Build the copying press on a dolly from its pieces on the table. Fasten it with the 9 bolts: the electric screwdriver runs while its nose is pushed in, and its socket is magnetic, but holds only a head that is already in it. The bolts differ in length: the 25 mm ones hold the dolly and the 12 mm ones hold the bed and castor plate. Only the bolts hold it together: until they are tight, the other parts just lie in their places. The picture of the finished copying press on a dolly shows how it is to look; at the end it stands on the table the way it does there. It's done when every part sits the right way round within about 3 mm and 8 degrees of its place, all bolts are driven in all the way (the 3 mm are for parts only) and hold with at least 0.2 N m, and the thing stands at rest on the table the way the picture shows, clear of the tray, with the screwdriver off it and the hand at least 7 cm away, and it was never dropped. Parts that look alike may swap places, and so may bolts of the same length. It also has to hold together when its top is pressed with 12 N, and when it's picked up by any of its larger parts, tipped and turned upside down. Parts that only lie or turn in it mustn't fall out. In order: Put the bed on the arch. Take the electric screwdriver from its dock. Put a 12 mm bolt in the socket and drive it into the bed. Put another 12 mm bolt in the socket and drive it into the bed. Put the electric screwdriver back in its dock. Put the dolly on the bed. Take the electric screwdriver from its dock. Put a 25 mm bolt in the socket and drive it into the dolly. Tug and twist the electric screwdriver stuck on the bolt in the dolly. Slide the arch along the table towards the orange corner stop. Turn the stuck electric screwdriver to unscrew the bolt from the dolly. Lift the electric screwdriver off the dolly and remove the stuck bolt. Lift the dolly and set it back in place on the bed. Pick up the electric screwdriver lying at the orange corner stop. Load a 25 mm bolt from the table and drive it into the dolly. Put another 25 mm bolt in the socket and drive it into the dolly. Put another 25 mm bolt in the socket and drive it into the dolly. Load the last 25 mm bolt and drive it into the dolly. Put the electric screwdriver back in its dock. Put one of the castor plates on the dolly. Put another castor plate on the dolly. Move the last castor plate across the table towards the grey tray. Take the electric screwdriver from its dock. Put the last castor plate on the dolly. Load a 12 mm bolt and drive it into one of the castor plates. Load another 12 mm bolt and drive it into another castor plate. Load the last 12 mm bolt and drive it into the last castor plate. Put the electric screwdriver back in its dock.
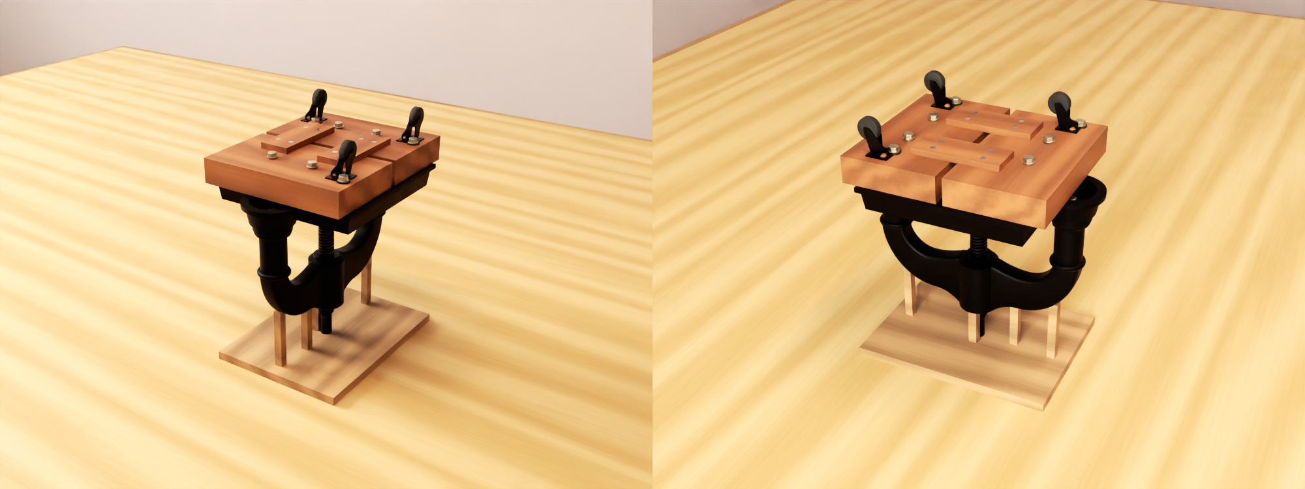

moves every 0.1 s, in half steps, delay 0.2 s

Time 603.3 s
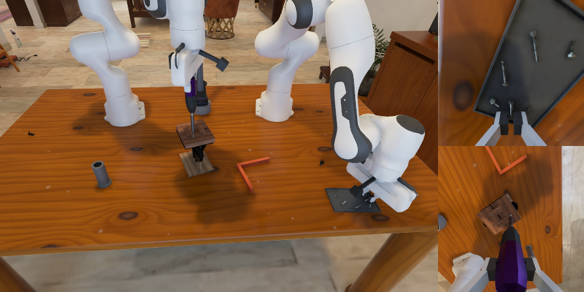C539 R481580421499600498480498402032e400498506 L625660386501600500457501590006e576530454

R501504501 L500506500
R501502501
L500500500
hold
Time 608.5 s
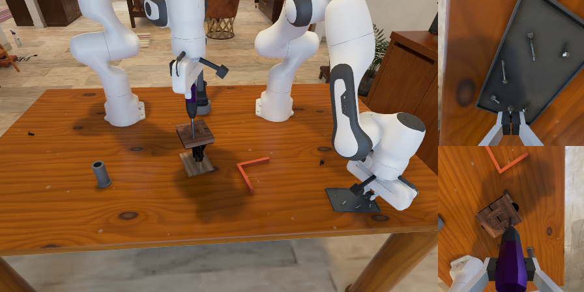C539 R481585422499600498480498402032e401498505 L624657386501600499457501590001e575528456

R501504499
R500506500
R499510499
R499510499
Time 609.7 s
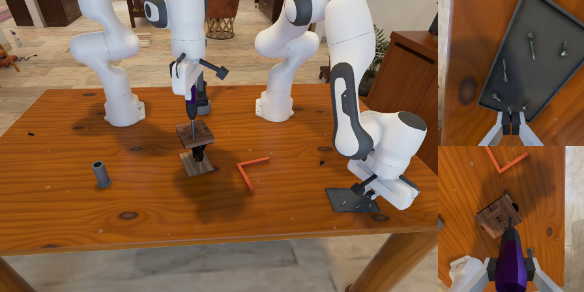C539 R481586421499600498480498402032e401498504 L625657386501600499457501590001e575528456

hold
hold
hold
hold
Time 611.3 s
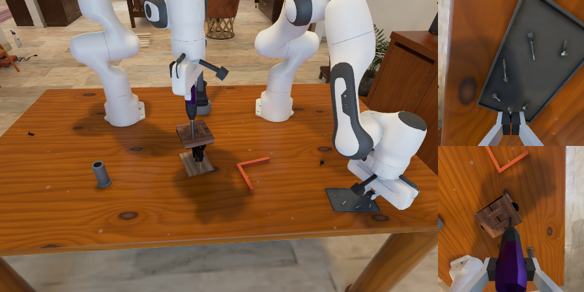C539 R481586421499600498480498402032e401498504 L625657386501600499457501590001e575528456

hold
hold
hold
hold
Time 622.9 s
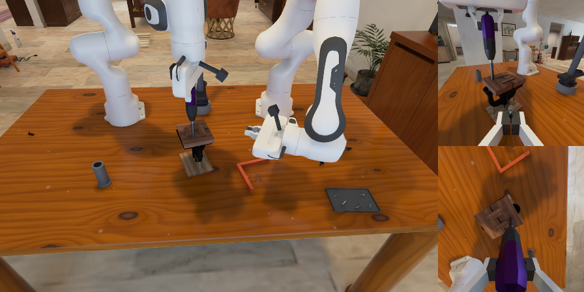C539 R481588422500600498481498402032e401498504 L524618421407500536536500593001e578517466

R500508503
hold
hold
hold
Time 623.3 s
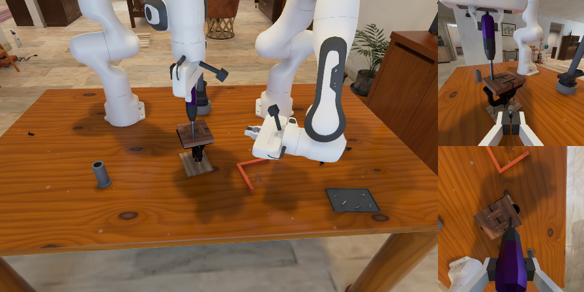C539 R481588422499600498481498402032e401498504 L524618421407500536536500593001e578517466

hold
R503508503
hold
hold
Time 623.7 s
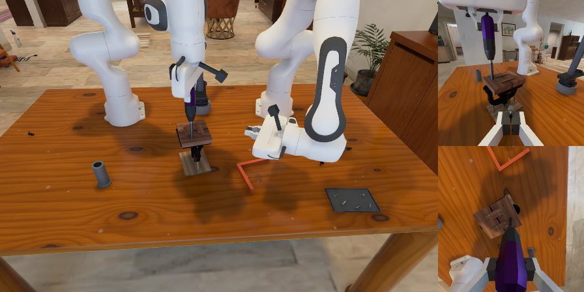C539 R480588422498600499480498402032e402498503 L524618421407500536536500593001e578517466

hold
hold
hold
hold
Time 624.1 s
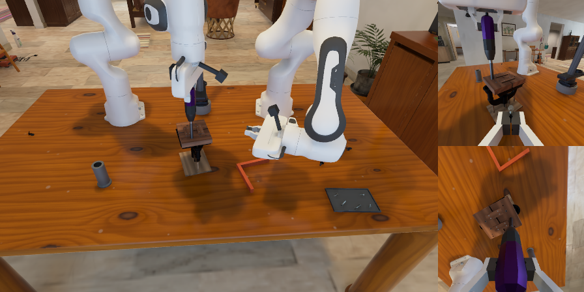C539 R480588422498600499480498402032e402498503 L524618421407500536536500593001e578517466

hold
hold
hold
hold
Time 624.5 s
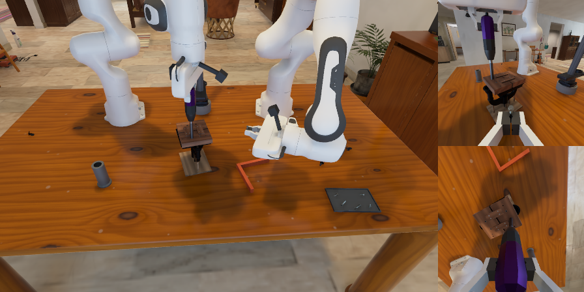C539 R480588422499600499480499402032e401498503 L524618421407500536536500593001e578517466

hold
hold
hold
hold
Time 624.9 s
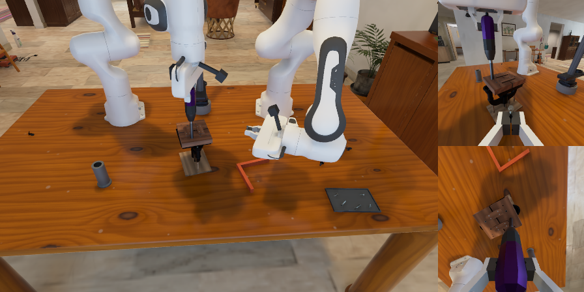C539 R480588422499600499480498402032e401498504 L524618421407500536536500593001e578517466

hold
hold
hold
hold
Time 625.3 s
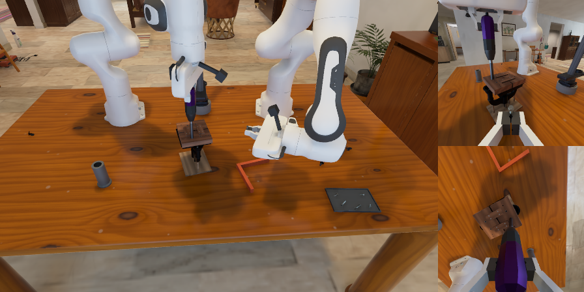C539 R480588422499600498480498402032e401498504 L524618421407500536536500593001e578517466

hold
hold
hold
hold
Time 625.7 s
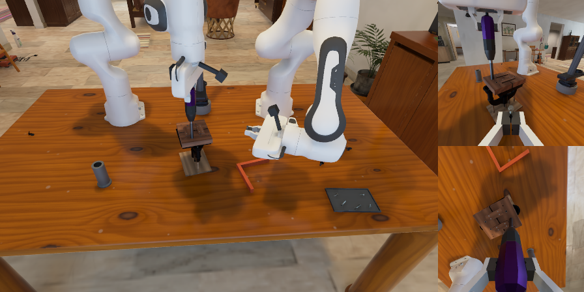C539 R480588422499600498480498402032e401498504 L524618421407500536536500593001e578517466

hold
hold
hold
hold
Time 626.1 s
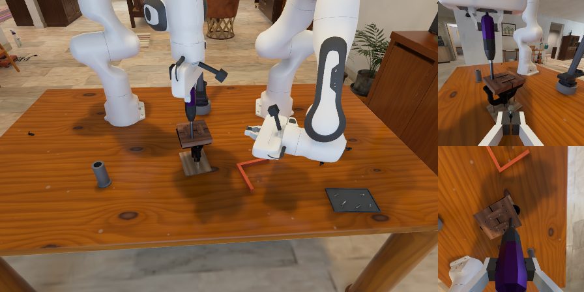C539 R480588422499600499480498402032e401498504 L524618421407500536536500593001e578517466

hold
hold
hold
hold
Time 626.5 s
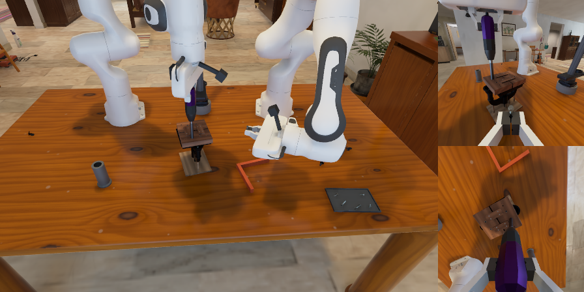C539 R480588422499600498480498402032e401498504 L524618421407500536536500593001e578517466

hold
hold
hold
hold
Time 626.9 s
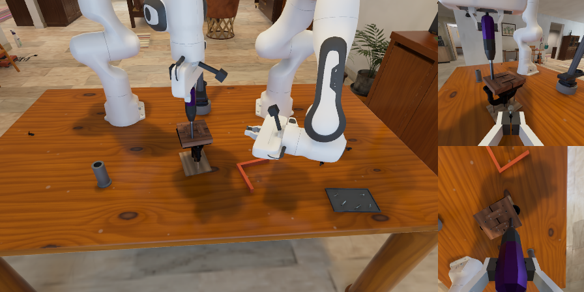C539 R480588422500600498480498402032e401498504 L524618421407500536536500593001e578517466

hold
hold
hold
hold
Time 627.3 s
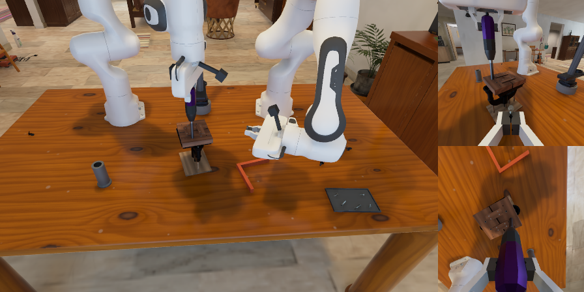C539 R480588422500600498480498402032e401498504 L524618421407500536536500593001e578517466

hold
hold
hold
hold
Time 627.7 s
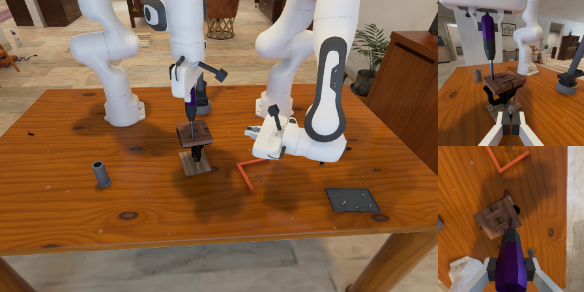C539 R481588422500600498480498402032e401498504 L524618421407500536536500593001e578517466

hold
hold
hold
hold
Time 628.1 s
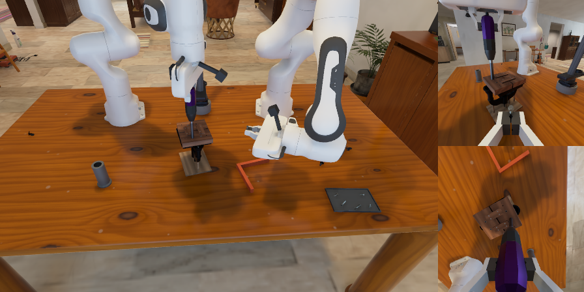C539 R480588422499600498480498402032e401498504 L524618421407500536536500593001e578517466

hold
hold
hold
hold
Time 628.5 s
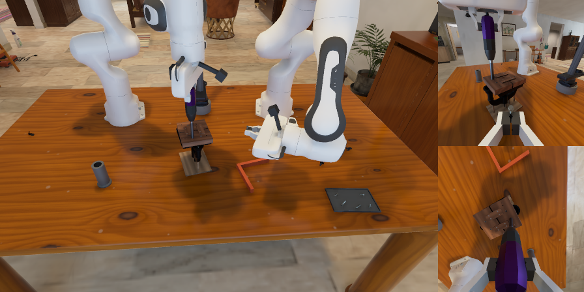C539 R480588422500600498480498402032e401498504 L524618421407500536536500593001e578517466

hold
hold
hold
hold
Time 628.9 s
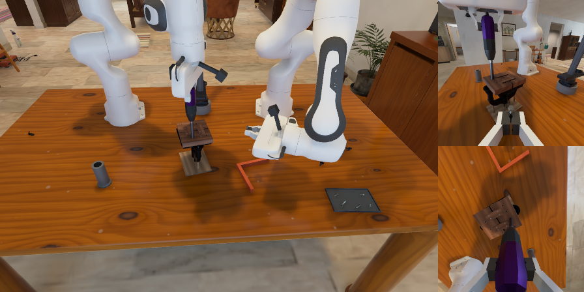C539 R480588422500600498480498402032e401498504 L524618421407500536536500593001e578517466

hold
hold
hold
hold
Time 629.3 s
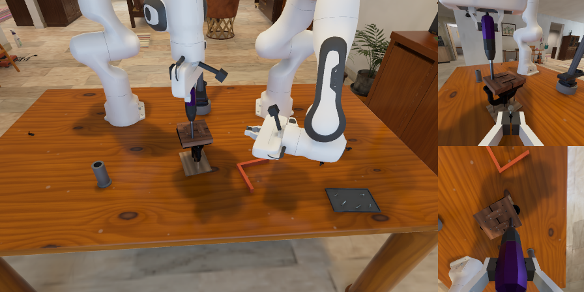C539 R480588422500600498480498402032e401498504 L524618421407500536536500593001e578517466

hold
hold
hold
hold
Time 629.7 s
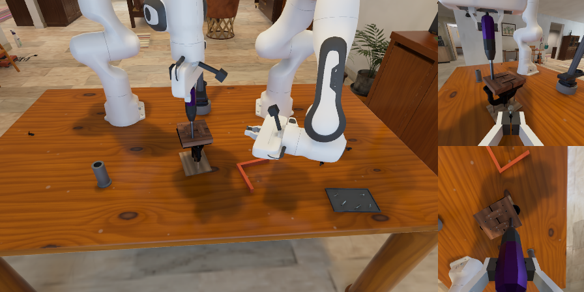C539 R480588422500600498480498402032e401498504 L524618421407500536536500593001e578517466

hold
hold
hold
hold
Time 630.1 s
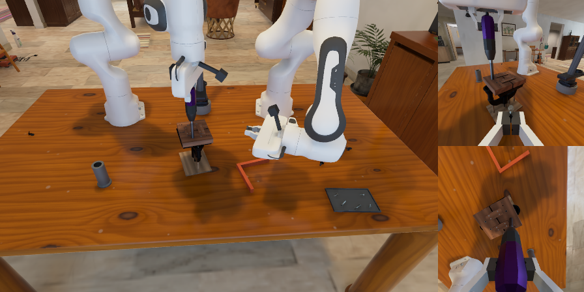C539 R481588422500600498480498402032e401498504 L524618421407500536536500593001e578517466

hold
hold
hold
hold
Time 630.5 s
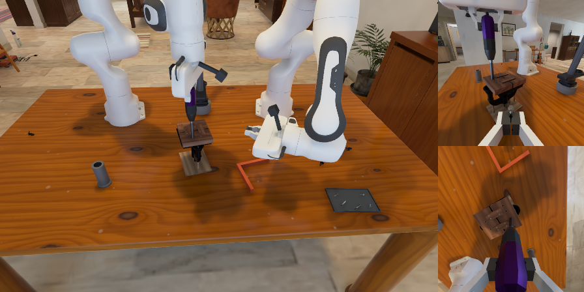C539 R481588422500600498480498402032e401498504 L524618421407500536536500593001e578517466

hold
hold
hold
hold
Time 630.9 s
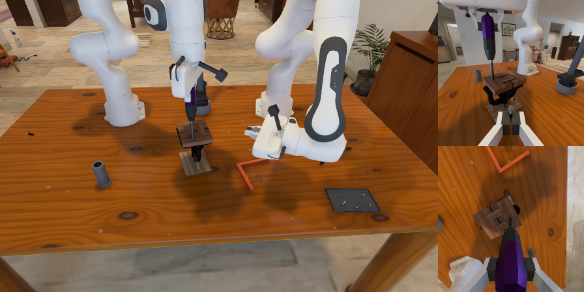C539 R481588422500600498480498402032e401498504 L524618421407500536536500593001e578517466

hold
hold
hold
hold
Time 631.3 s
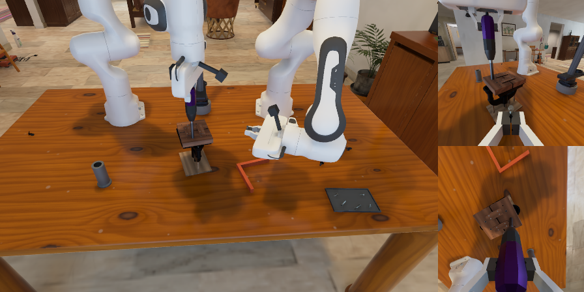C539 R480588422500600498480498402032e401498504 L524618421407500536536500593001e578517466

hold
hold
hold
hold
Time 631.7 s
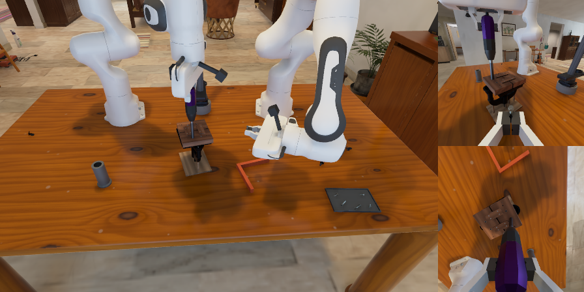C539 R480588422500600498480498402032e401498504 L524618421407500536536500593001e578517466

hold
hold
hold
hold
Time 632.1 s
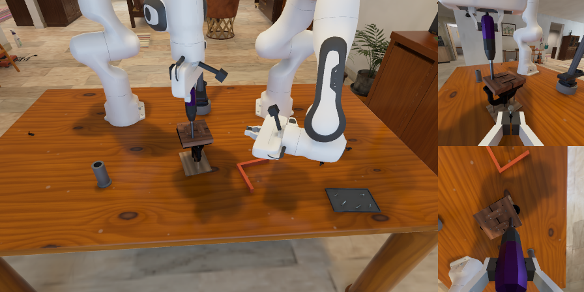C539 R480588422500600498480498402032e401498504 L524618421407500536536500593001e578517466

hold
hold
hold
hold
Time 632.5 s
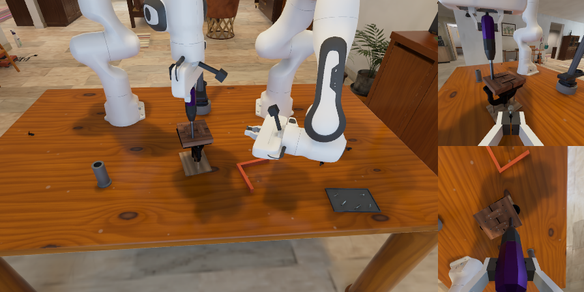C539 R480588422500600498480498402032e401498504 L524618421407500536536500593001e578517466

hold
hold
hold
hold
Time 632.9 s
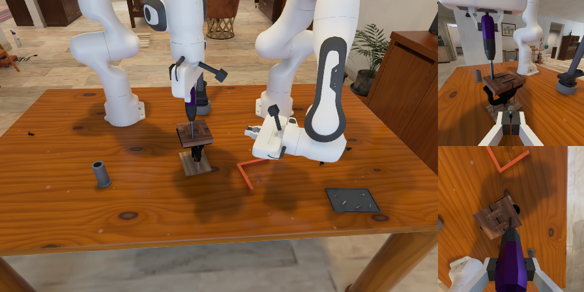C539 R480588422500600499480498402032e401498504 L524618421407500536536500593001e578517466

hold
hold
hold
hold
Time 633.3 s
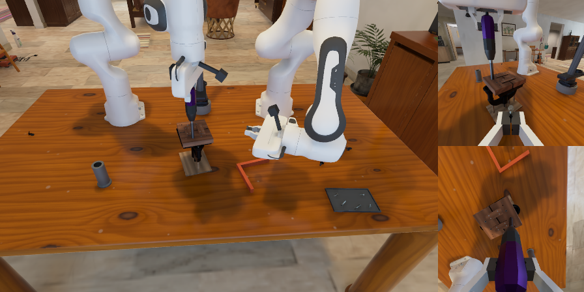C539 R480588422500600498480498402032e401498504 L524618421407500536536500593001e578517466

hold
hold
hold
hold
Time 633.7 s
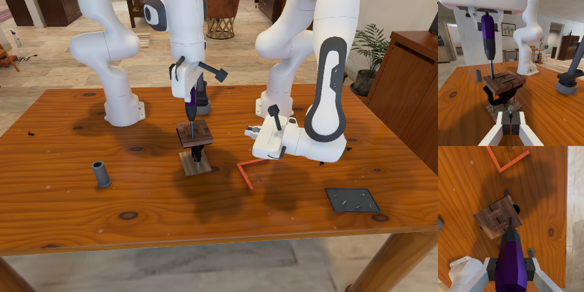C539 R480588422500600499480499402032e401498504 L524618421407500536536500593001e578517466

hold
R499508501
hold
R497506503
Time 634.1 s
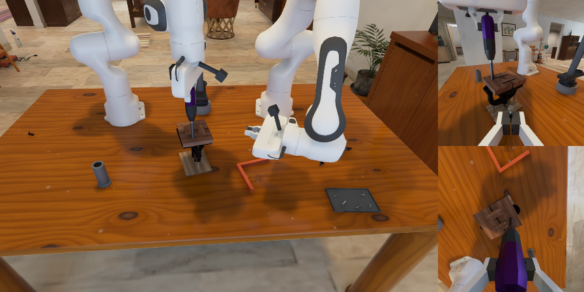C539 R480588422499600499480498402032e401498504 L524618421407500536536500593001e578517466

hold
R497506503
R497506503
R497504503
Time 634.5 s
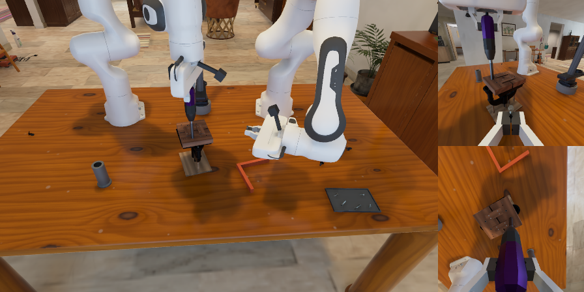C539 R480588422500600498480499402032e401498504 L524618421407500536536500593001e578517466

R497502503
R497500503
R497496503
R500488503
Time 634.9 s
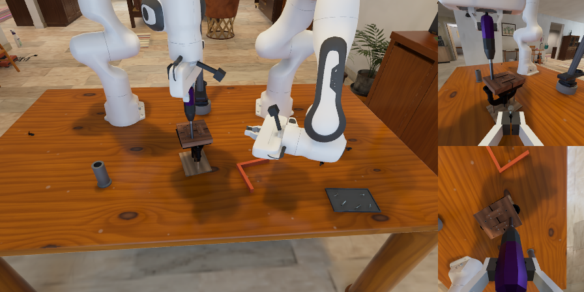C539 R479588421501600499480499402032e401498505 L524618421407500536536500593001e578517466

R506476503
R514458500
R524440498
R538430498
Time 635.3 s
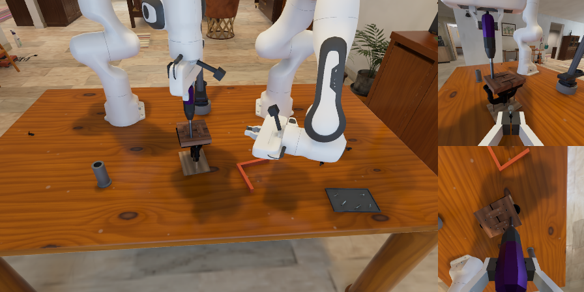C539 R480586422498600497480497402032e401498506 L524618421407500536536500593001e578517466

R552432498
R566434498
R574440500
R581448501501500496500
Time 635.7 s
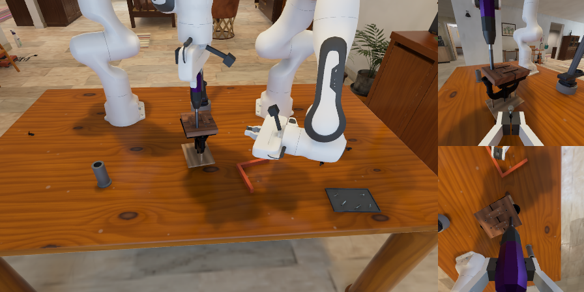C539 R489574422498600498480498402032e403498502 L524618421407500536536500593001e578517466

R583456501
R589468501
R588478499
R581494501504500496500
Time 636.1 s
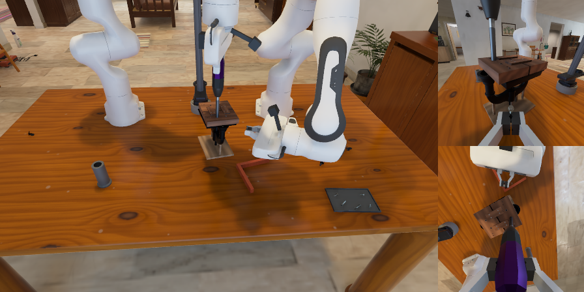C539 R506565422498600498480497402032e411501492 L524618421407500536536500593001e578517466

R565508500
R547518498
R535516501
R524516501
